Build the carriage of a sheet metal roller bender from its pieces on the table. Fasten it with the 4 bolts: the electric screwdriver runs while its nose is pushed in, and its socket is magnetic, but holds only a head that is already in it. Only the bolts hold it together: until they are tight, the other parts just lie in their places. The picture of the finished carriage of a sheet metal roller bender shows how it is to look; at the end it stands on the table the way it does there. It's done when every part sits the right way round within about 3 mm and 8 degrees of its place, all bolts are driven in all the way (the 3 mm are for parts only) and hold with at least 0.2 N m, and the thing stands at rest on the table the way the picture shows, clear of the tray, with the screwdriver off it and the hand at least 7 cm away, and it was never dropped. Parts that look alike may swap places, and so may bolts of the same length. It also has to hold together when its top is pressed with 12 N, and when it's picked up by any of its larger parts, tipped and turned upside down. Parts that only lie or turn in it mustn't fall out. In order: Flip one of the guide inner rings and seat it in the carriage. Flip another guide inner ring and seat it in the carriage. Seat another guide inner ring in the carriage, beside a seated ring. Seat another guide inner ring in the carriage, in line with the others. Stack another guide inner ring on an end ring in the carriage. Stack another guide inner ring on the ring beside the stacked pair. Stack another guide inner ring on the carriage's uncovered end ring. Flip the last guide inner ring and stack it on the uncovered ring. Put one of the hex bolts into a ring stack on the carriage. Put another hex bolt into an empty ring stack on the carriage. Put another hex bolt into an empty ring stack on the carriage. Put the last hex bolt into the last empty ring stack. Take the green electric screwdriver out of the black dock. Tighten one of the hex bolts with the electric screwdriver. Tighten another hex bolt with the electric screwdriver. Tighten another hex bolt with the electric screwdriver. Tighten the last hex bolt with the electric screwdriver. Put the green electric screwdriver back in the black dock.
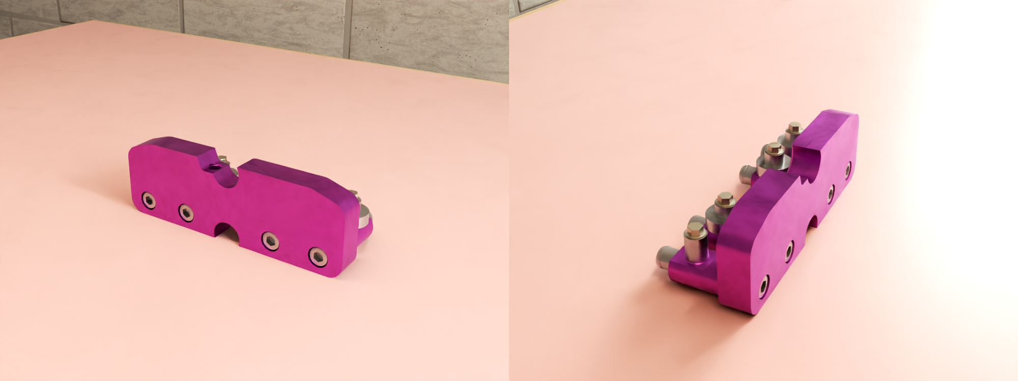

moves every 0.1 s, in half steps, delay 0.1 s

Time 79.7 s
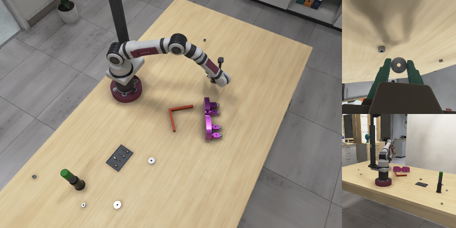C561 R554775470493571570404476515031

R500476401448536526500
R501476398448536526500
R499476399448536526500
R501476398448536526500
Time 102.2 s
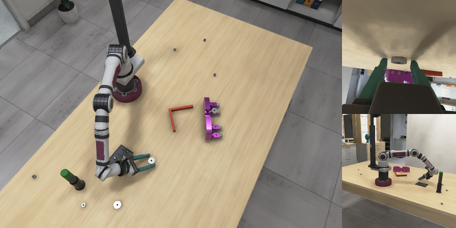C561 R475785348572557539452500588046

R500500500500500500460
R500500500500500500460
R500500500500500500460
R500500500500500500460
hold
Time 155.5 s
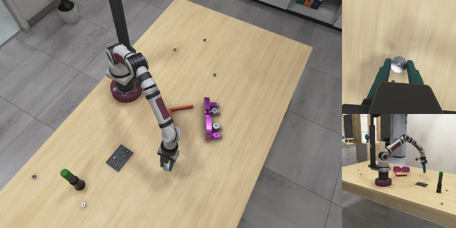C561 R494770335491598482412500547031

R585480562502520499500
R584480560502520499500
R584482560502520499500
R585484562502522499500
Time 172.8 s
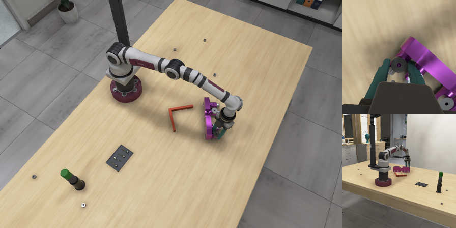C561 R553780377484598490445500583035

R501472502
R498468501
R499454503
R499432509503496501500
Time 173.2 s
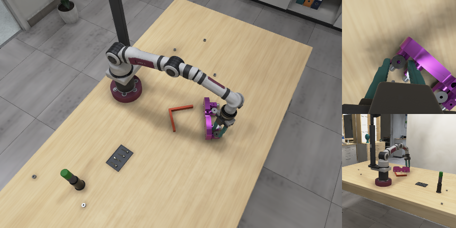C561 R553773378485598490445500583035

R501432529503486501500
R504446554504472501500
R504470575504464501500
R507494588506460500503
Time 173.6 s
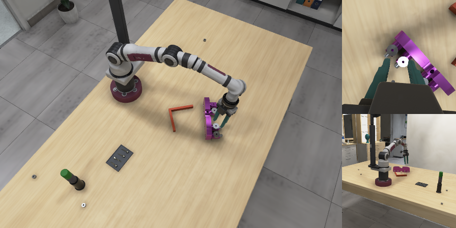C561 R554760386486598489433499574035

R510510596508456499500
R511516600508452499500
R512518602508450499495
R511518600508452499500
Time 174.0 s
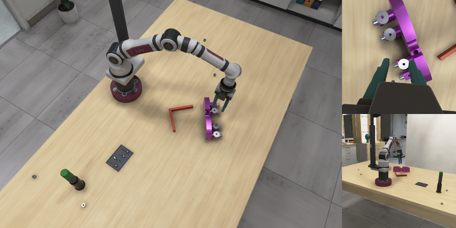C561 R556762407491599489412497547038

R509520600508452499500
R510522602508450499500
R510522602508450499500
R510522602508450499500
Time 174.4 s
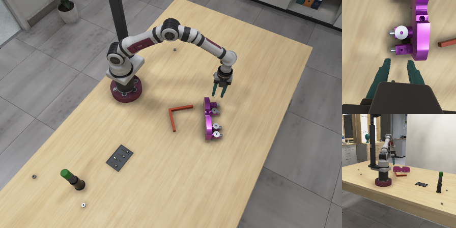C561 R559767429495599491401496512033

R508522603508452499500
R508522605508452499503
R510522604510450499500
R512524604510450499500
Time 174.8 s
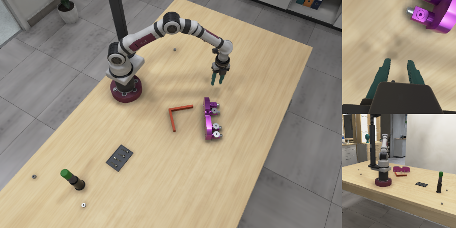C561 R561771452498600494403496475033

R513526601508452499497
R510528596508454497500
R508530571506466498500
R505534540504480499500
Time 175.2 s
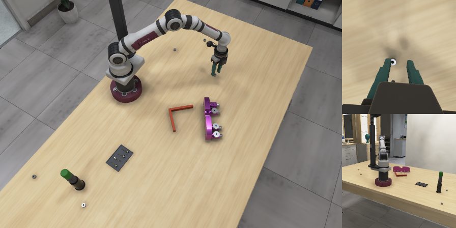C561 R563777473500600499418499443031

R503526516
R501512504
R500502500502500499500
R500500500
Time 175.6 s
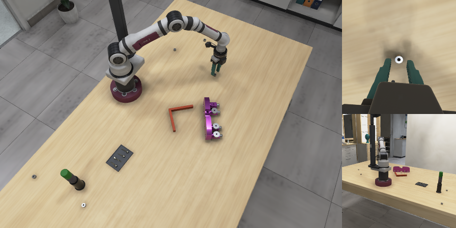C561 R563781476500600500421500438031

hold
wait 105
R500502500
R502508499
R504516499
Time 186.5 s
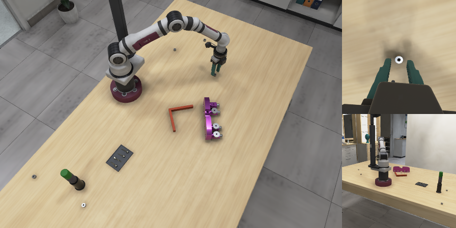C561 R563782476500600500421500438031

R501518497
R499516498
R500512500
R500508500
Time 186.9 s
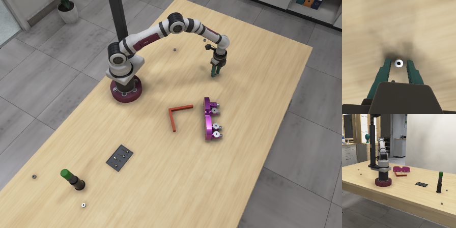C561 R563785476500600500421500438031

R500504500
R500502500
R500500500500500500469
hold
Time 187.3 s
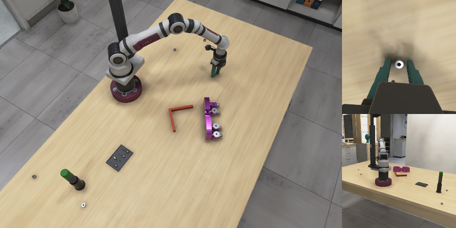C561 R564786476500600500421500438031

R500500500
hold
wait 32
R499496498
R499486496500498500500
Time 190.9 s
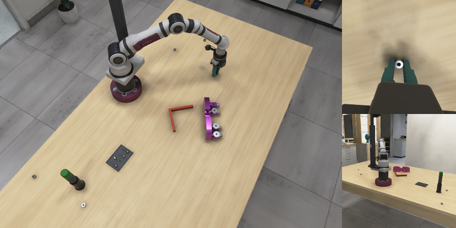C561 R564786476500600500421500438016

R497476486500492500500
R493474460500480500500
R488478434500468500500
R487482418498460501500
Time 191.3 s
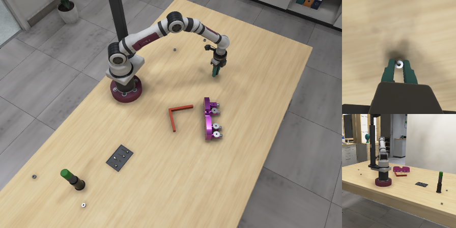C561 R563782472501600501426501432016

R487484405499454503500
R485480400499452503500
R485478400498454501500
R485478400498454501500
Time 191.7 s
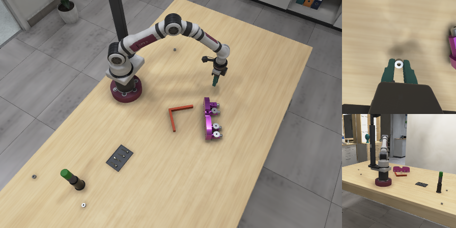C561 R560778452500600501452501412016

R483482402498454501500
R485484406498454501500
R487492420498460501500
R493510448498476501500
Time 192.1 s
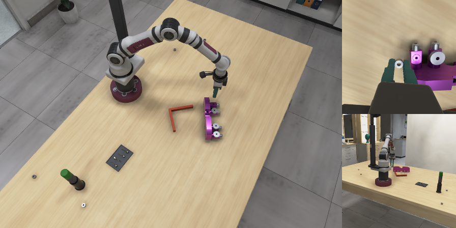C561 R556774431500600501485501401016

R498522475498488501500
R499516492
R499504498
hold
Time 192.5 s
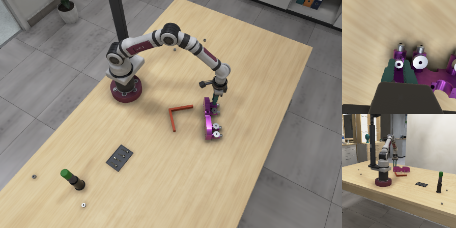C561 R555776424500600500497500400016

hold
R500500500
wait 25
R500502500
R502508499
R504512499
R502512499
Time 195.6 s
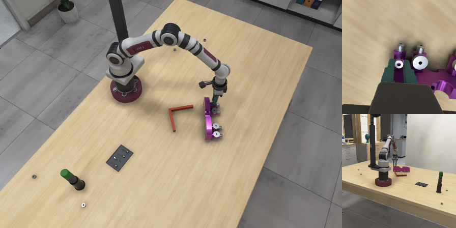C561 R555777424500600500497500400016

R502508499499500498500
R500506500
R500504500
R500504500
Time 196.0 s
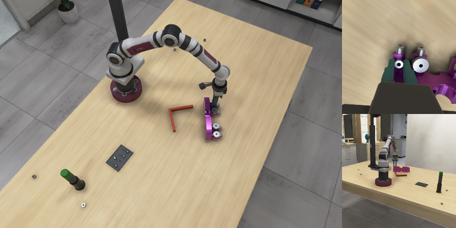C561 R556779424500600500497500400016

R501504502
hold
hold
hold
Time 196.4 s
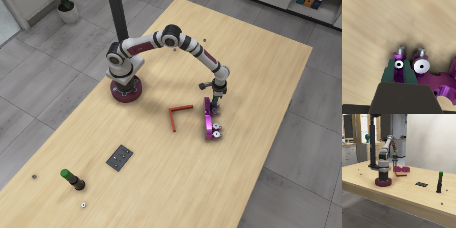C561 R556780424501600500497500400016

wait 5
R498500501500500500515
R498500501500500500506
hold
hold
hold
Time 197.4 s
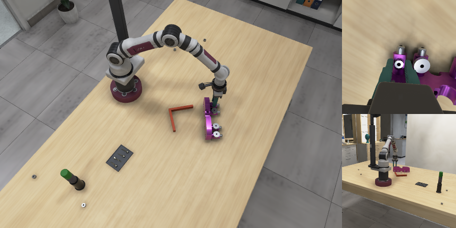C561 R556780424501600500497500400022

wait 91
R499496498
R499486498
R500476500
R502470499
R499462504
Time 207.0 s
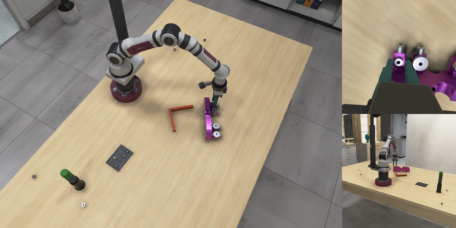C561 R556777424501600500497500400022

R497446516501496502500
R486442534501488502504
R474460560500480500500
R464484580500472500500
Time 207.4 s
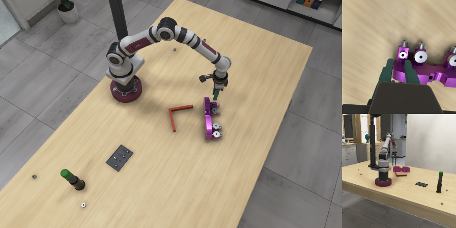C561 R554766428500600500501500400025

R460502588501468502500
R457512591501468502500
R455514591501470502500
R456514593503470501500
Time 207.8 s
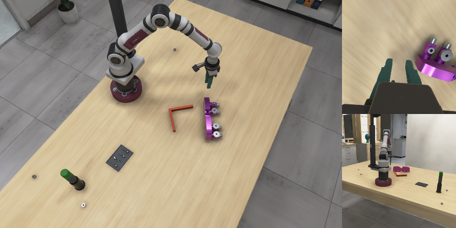C561 R546765446501600499523499403026

R456514593503468501500
R454512594503468501500
R454512594503468501500
R456514595503468501505
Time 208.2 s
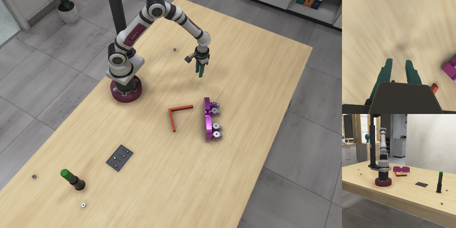C561 R536768466501600499545499411026

R456514593503468501500
R455512591503468501500
R455514591503468501500
R455514591503468501500
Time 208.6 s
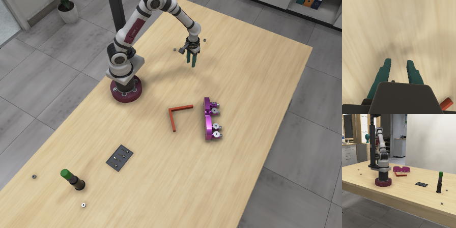C561 R526771486501600499565499424031

R455514591503468501500
R453514592503468501500
R454514594503468501500
R456516593503470501500
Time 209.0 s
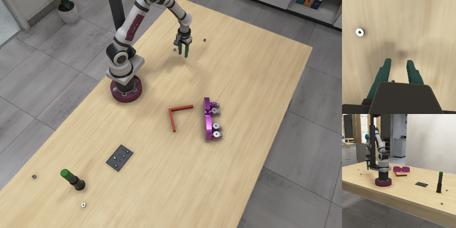C561 R516774506501600499581499442031

R459518590503470501500
R466520575503474501500
R480528547503484501500
R490528520
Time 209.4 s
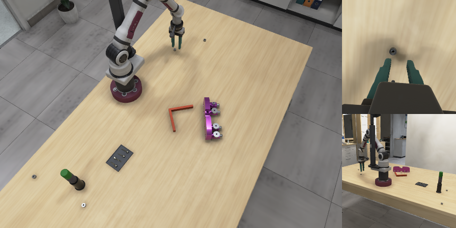C561 R507777524501600499592499460031

R496516508
R499504503502500499500
hold
hold
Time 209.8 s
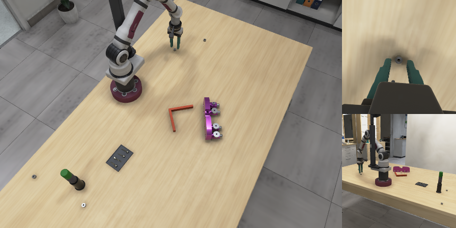C561 R506781527501600500593500463031

hold
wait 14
R498508501
R497518499
R499522498
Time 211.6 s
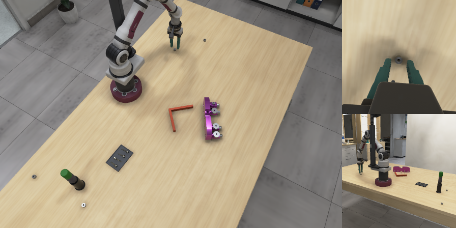C561 R506782527501600500593500463031

R500518500
R500514500
R500510500
R500506500
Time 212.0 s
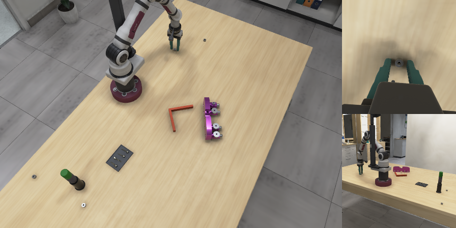C561 R506786527501600500593500463031

hold
hold
R500500500500500500469
hold
hold
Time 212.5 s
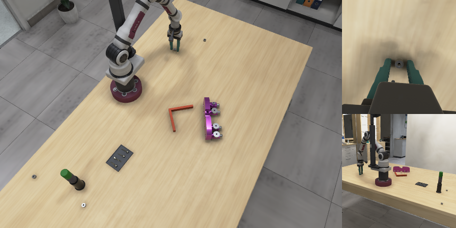C561 R506787527501600500593500463031

hold
hold
hold
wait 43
R500494500
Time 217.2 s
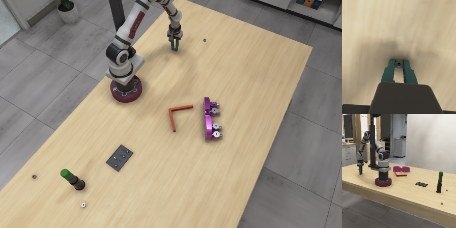C561 R506787527501600500593500463016

R503482497
R508474487500504500500
R518478460500514500500
R528484433500522500500
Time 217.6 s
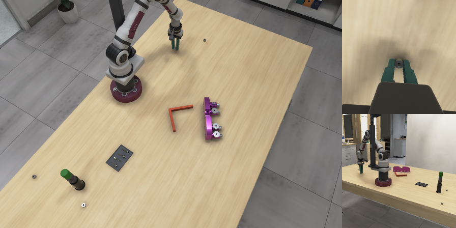C561 R507783524501600501592500460016

R538486419498526501500
R542484412498530501500
R541482410497532499500
R541480410497532499500
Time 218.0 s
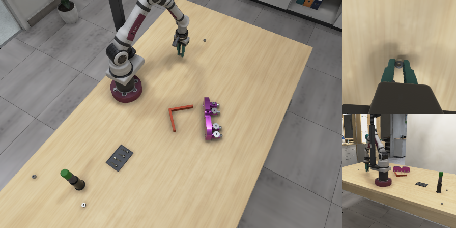C561 R515779507500600502582501442016

R542480407498530501500
R544482407498530501500
R542484407496532499500
R541484410496532499500
